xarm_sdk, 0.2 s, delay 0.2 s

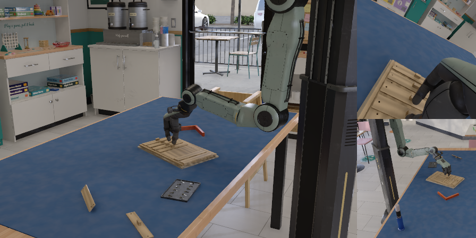R 369 -411 60, 4 -4 -100, 27 -96 5, 10, tips 19 36 149, 21 76 150, 8 53 89, -13 48 79. Base. Camera 741 1207 637, -23 -93 -28, -97 24 -1
arm.set_servo_cartesian([368.9, -411.4, 60.5, 177.3, -1.6, 16.0])
arm.set_gripper_position(72)
arm.move_thumb(19.1, 35.7, 148.6)
arm.move_index(20.6, 76.4, 149.9)
arm.move_middle(8.3, 52.7, 89.1)
arm.move_ring(-13.3, 48.5, 79.2)
base.move(0.0, 0.0, 0.0)

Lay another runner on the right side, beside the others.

arm.set_servo_cartesian([423.8, -361.7, 68.9, 177.8, -1.7, 27.9])
arm.set_gripper_position(95)
arm.move_thumb(19.1, 33.5, 148.6)
arm.move_index(20.2, 78.7, 149.9)
arm.move_ring(-13.3, 48.6, 78.6)
base.move(-0.3, 0.0, 0.0)
